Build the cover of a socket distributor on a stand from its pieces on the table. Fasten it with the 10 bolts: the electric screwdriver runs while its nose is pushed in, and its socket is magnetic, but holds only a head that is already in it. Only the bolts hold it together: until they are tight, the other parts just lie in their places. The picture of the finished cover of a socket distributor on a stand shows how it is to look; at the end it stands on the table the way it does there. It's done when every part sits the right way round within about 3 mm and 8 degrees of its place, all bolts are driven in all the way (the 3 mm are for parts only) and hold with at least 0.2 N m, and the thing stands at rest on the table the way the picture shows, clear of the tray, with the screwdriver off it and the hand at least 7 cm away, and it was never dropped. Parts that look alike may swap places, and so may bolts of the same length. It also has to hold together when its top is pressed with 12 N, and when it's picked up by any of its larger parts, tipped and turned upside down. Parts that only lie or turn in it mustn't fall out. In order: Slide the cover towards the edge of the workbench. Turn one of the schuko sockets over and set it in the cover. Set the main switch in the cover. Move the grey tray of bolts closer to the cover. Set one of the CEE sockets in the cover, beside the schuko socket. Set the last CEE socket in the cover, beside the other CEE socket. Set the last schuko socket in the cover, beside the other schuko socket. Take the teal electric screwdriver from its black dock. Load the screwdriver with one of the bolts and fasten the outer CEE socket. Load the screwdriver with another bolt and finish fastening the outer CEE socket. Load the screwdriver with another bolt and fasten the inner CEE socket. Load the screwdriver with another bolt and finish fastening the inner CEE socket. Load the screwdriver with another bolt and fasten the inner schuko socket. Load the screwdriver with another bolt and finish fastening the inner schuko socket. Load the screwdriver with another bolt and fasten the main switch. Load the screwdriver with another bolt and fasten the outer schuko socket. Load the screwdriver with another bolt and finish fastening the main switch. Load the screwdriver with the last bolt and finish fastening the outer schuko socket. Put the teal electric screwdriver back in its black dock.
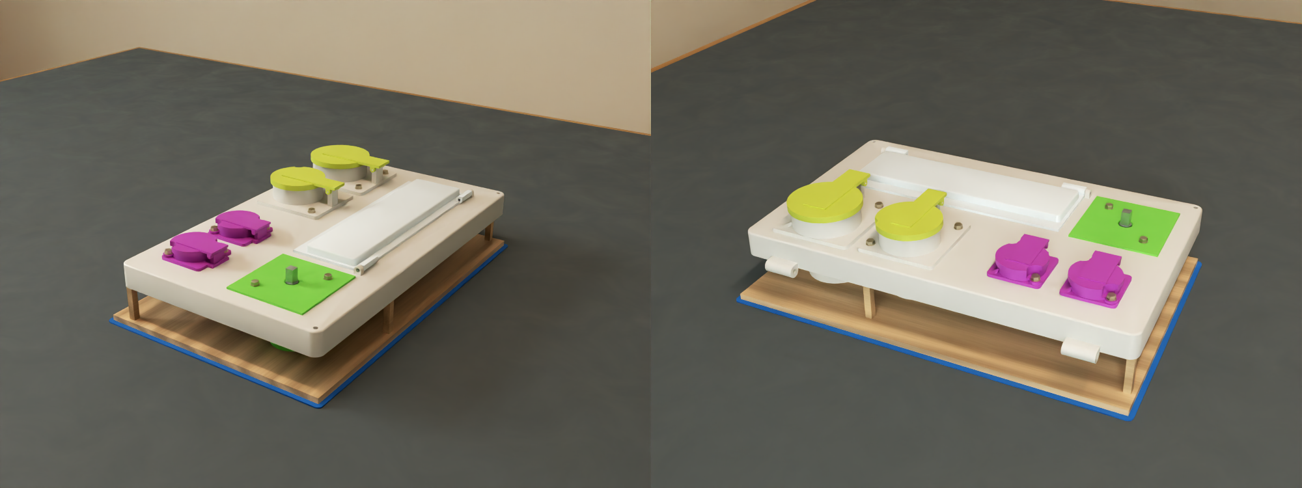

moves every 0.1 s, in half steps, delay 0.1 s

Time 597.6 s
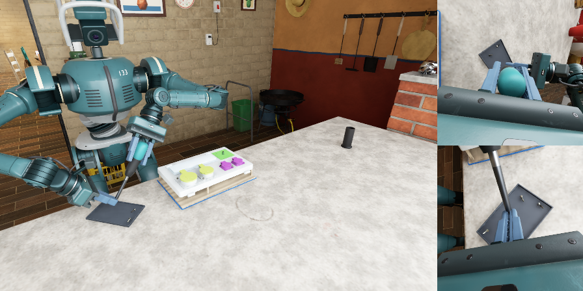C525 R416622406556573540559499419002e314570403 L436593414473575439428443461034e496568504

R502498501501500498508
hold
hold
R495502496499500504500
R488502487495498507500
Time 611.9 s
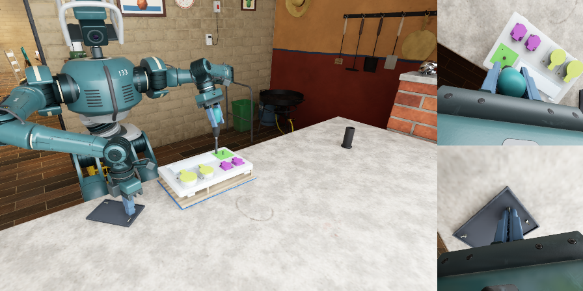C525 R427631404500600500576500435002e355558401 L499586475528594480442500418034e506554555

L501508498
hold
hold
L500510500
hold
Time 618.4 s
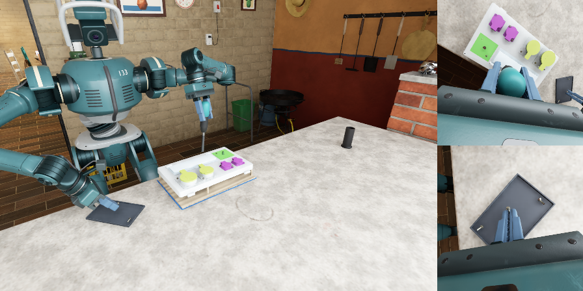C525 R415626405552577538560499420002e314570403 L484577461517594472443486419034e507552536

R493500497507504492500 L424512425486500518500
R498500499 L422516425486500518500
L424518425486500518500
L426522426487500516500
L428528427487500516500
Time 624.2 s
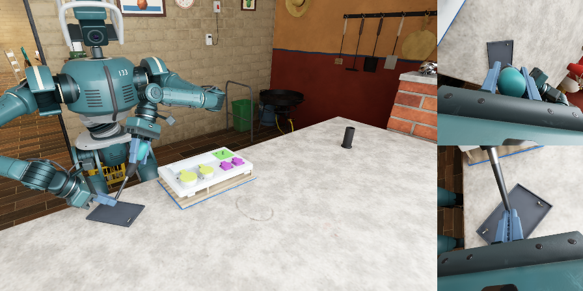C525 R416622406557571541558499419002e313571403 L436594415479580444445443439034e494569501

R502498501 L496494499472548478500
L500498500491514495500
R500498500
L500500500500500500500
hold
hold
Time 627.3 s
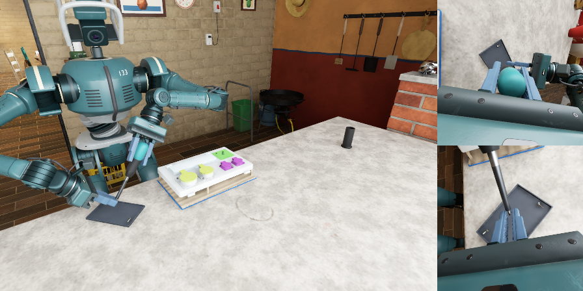C525 R416622406557571540558499419010e314570403 L436593415474575439429442460034e496569505

R494502498501502503500
R483500489500504506500
R476500491498514521500 L503492503
R479502505499532542500 L514484508503498499500
R483504517496544561500 L528476515504496495500
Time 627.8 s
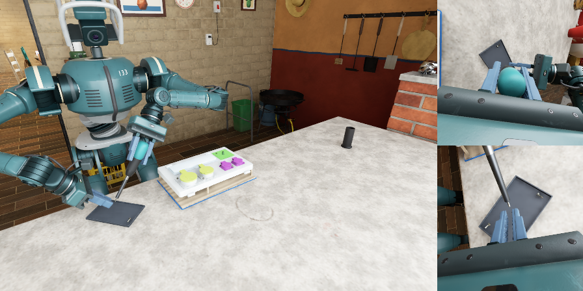C525 R412622405549581533547508412010e313566402 L437592415475575439428443459034e496568505

R481504521495550573500 L541466522507494494500
R477502521496556578500e587448480 L554456527509492493500
R475500525494560581500 L566448534511490489500
R474498528493560583500 L576442542513488488500
R476496529494556577500 L583446547513486488500
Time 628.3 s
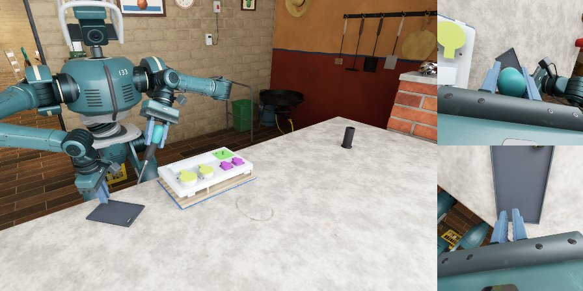C525 R406623412492598518484516403010e337554398 L453579424486583445428454449034e501558512

R481494527495548567500 L588452549513486488500
R487494523498534551500 L593460549516486487500
R492496514498522532500 L594466550517486485500
R495498507499510514500 L596474552517484485500
L596482552517484485500
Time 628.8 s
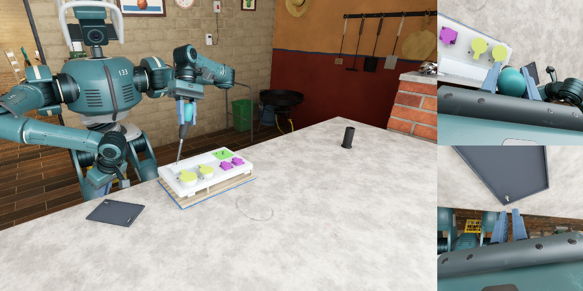C525 R403621417459588522453500412010e353553400 L479569438505590457431472433034e505549524

L596492552517484485500
L597502555517484485500
L597512555517486485500
L592522551516486487500
L578532543513488488500
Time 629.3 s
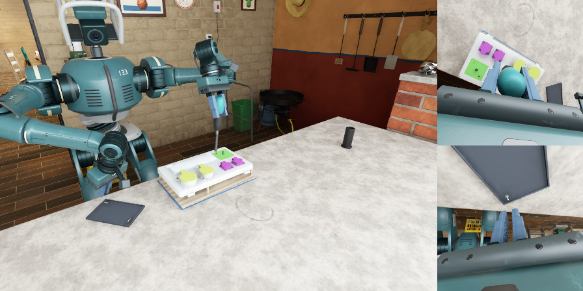C525 R403621417459589522453500412010e353553400 L506571452522594474439493421034e506548535

L560536534511490489500
L531534519507494494500
L509528505
L500514500
hold
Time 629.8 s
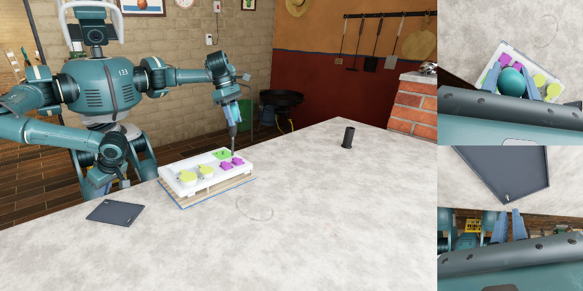C525 R403621417459589522453500412010e353553400 L514579457528594480442499418034e507551539

hold
hold
hold
hold
hold
hold
hold
L500500500
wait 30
L498506499
L496516499
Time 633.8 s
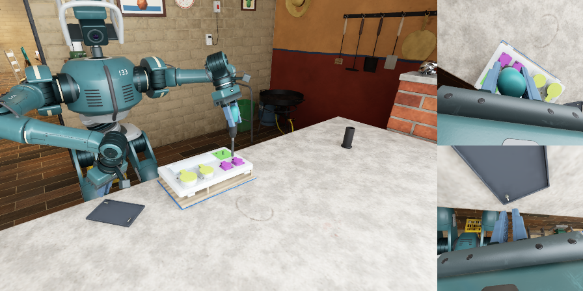C525 R403621417459589522453500412010e353553400 L514579457528594480442499418034e507551539

L498518499
L500514500
hold
hold
hold
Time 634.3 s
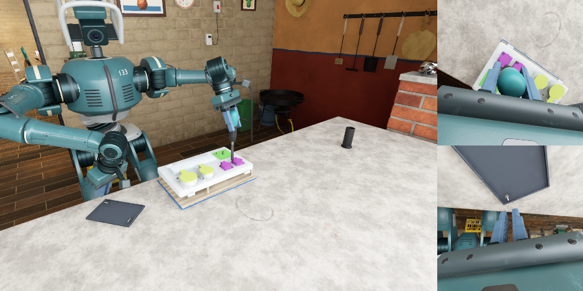C525 R403621417459589522453500412010e353553400 L514583457528594480442499418034e507553540

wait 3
L498502499
L498506499
L498510499
L500508500
L500510500
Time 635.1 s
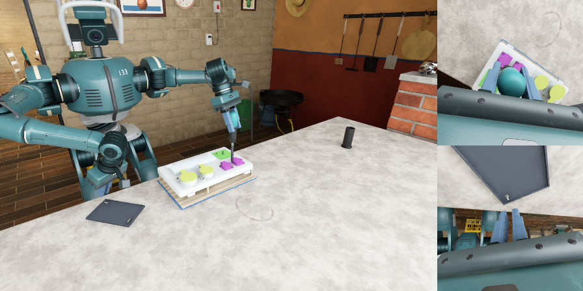C525 R403621417459589522453500412010e353553400 L513584457528594480442500418034e507553540

hold
hold
hold
hold
L500508500
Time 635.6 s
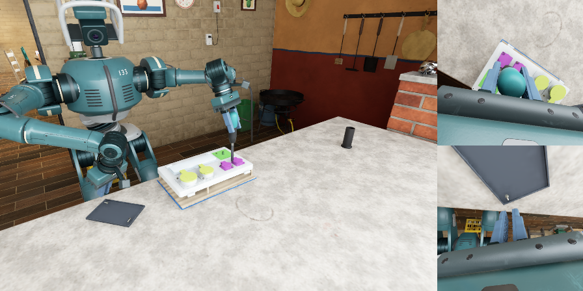C525 R403621417459589522453500412010e353553400 L514584457529594480442500418034e507553540

L500510500
hold
hold
hold
L498510499
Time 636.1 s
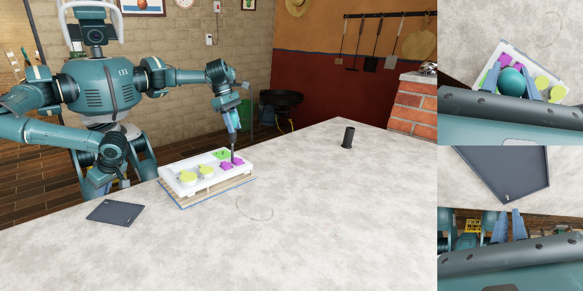C525 R403621417459589522453500412010e353553400 L514585457529594480442500418034e507553540

hold
R500508500500502500503
R500520500500502500503
R498532499500502500495
R496538500500502500500 L500510500
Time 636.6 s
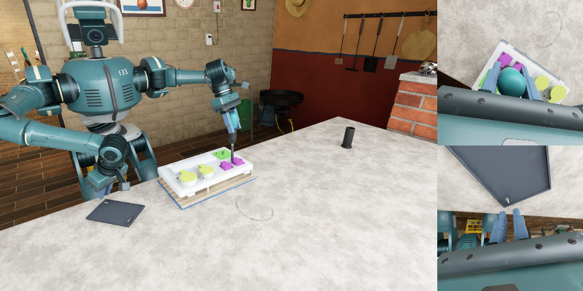C525 R403625417459589522452500412005e353556400 L513585457529594480442500418034e507553540

R494534504
R494524504
R495512502500500500495
hold
L501510498
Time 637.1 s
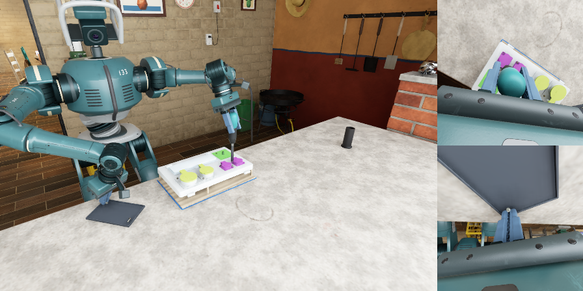C525 R402630417460589523451500413002e353558400 L513585457529594479442500418034e507553540

hold
R503504499 L498510499
R510504495 L498510499
R519502490
R521502489
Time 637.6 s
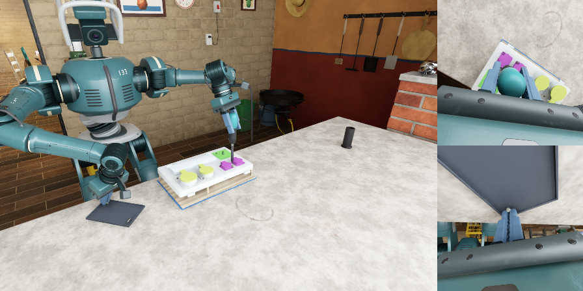C525 R404630416459589523451500413002e355558401 L513585457529593480442500418034e507553540

R518502492
L500510500
R503504497494500489514
R501506498484500470507
R503508499476500456500e427476483
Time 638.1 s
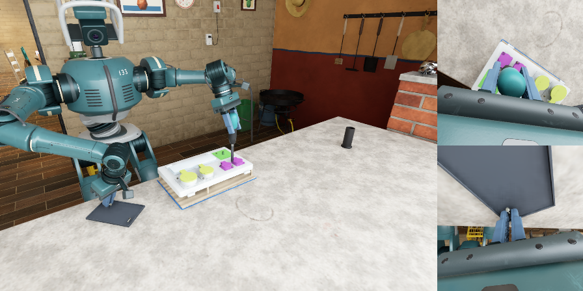C525 R406631415469593517451500413008e351557400 L513585457529594480442500418034e507554540

R503508499472500451500
R505508498476502456500 L501510498
R503506499487502473500 L499510497
R503504499494500487493
hold
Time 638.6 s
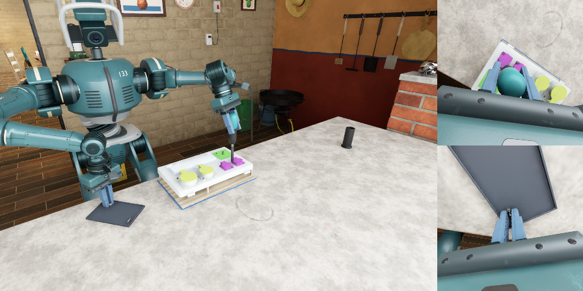C525 R406631415501600500451500413002e337554398 L513586457529594480442500418034e507554540

hold
L500510500
hold
hold
hold
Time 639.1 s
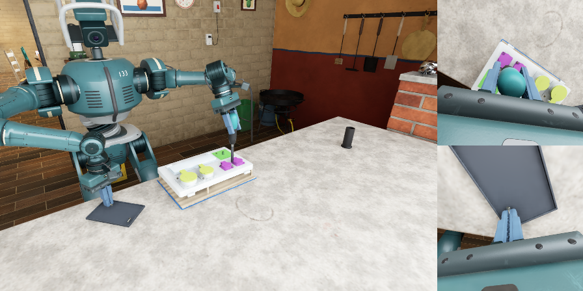C525 R407631415501600500451500413002e337554398 L513586457529594479442500418034e507555540

hold
L499510497
hold
L498510499
hold
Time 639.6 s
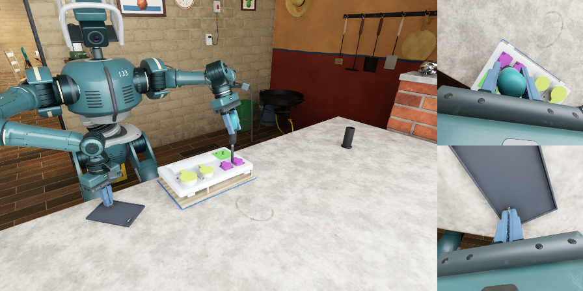C525 R407631415501600500451500413002e337554398 L513586457529594480443500418034e507555540

hold
L501510498
hold
hold
hold
hold
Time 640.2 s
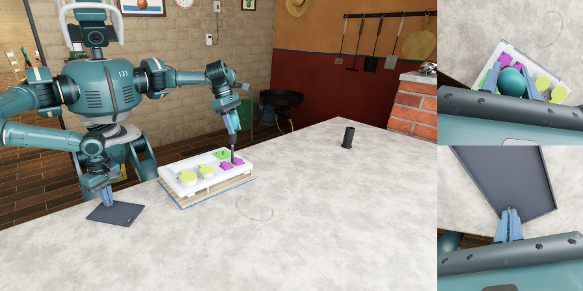C525 R407631415501600500451500413002e337554398 L514586457529594480442500418034e507555540

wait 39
R500500500 L498506499
R500488500500498500500 L498494499
R503478497500490494500 L496478499
R509480488502470477500 L490456494499500504500
R513490484502450462500 L473438485496500505500
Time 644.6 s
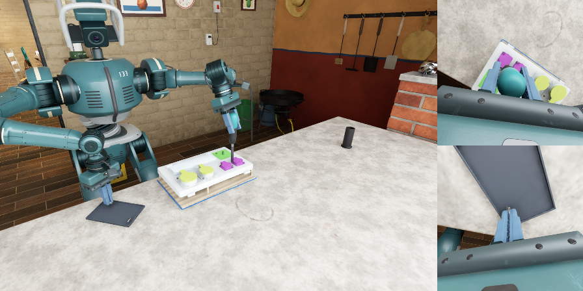C525 R407628415505600501457503410002e332554398 L513583456528594480442500418034e507553538

R515496478504438452500 L447450471495500509500
R517496479503432448500e420522512 L425468460490500513500
R515496478502436449500 L423478461490500513500e495490464
R514494482503442454500 L428484464490500513500
R511494483502444456500e470530512 L427490461490500515500
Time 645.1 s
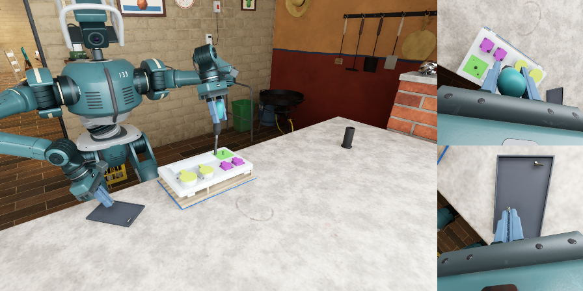C525 R411627409543588518518511402002e313561401 L496572448518594473443488419034e505550528

R508494484501446458500 L419496456487500516500
R507496488500456466500 L412504451487500516500
R505498493501468477500 L408514449487500516500
R503496497501480486500 L409516452487500516500
L414520456487500516500
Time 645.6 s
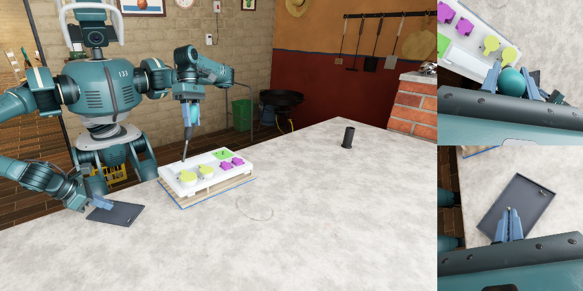C525 R413626405557572540557500418002e312568403 L473574435504593462447470421034e502551516

L418528457489500517500
L420538458490500515500
L421546461488500515500
L425552462488502515500
L433550463491502512500
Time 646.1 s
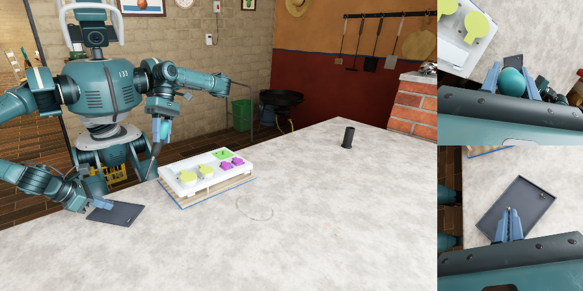C525 R413626405557571541558500419002e312568403 L450584423490588453452454425034e498560505

L442542467492500510500
L454530474495500509500
L470520482495500507500
L484510492
L494504498
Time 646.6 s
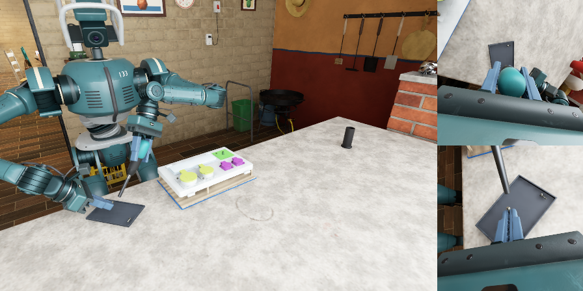C525 R413626405557571541558500419002e312568403 L437594416483584448456446428034e493566499

L498500499499500502500
hold
hold
hold
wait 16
R502500501505504504500
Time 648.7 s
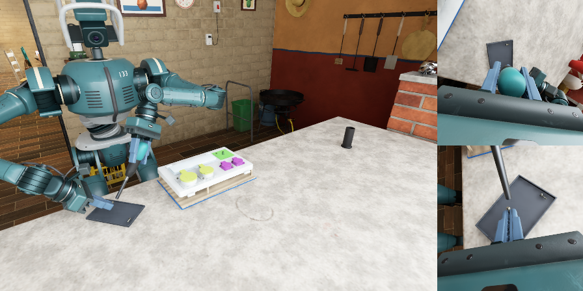C525 R413626405557571541558500419002e312568403 L437594416483583448457446428034e493566499

R506498502510510508500
R507496503516516513500
R507494505520518514500
R507492505518514514500
R507490503513510510500
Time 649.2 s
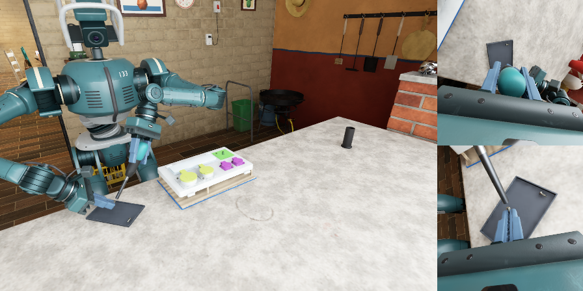C525 R414625406555571544547516413002e315567402 L437594416483583448457446428034e493566499

R506492502507506505500
R505494504
R502496505
R498496506498498499500
R499496502488490491500
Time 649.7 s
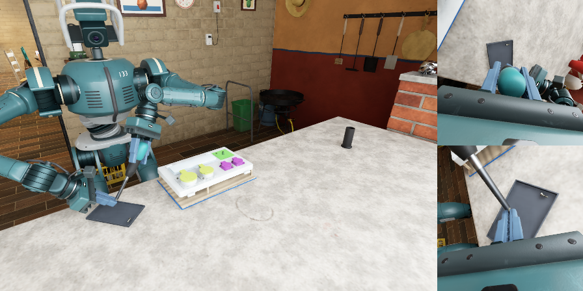C525 R415623407554571545543522413002e315567402 L437594416483584448456446428034e493566499

R503498499479482483500 L500500500503492503500
R504500495477480482500 L501502503522460515500
R504498495481482484500 L500504506540426529500
R504498495488488491500 L499506508550410537500
L498504510552406537500e466504461
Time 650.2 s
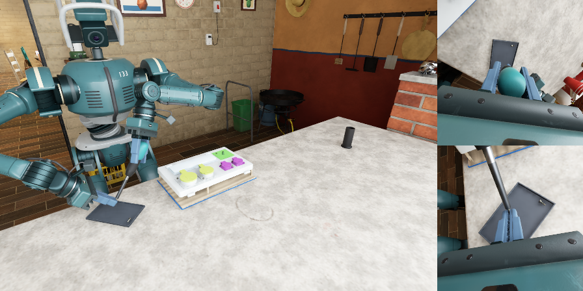C525 R416623406557571541558500418002e314568402 L437595417487591461496461408034e488565492

L496502509552406537500
L493502508545420533500
L497500503506486507500
R500498500501500498500 L500498496466556478500
R501496503 L501496492449588465500
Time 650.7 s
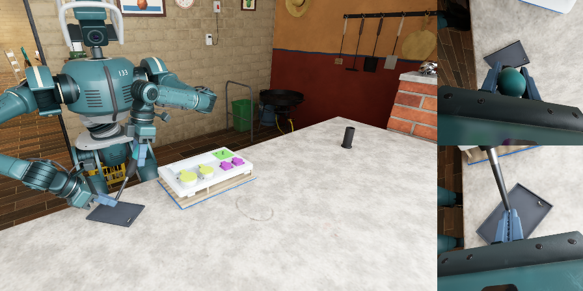C525 R416623405557572541559500419001e314567402 L436596419484597480545489412034e485566489

L502496490448594463500
L500496489450594463500
L497494490450594463500
L495494492448594463500
L494496493451586466500
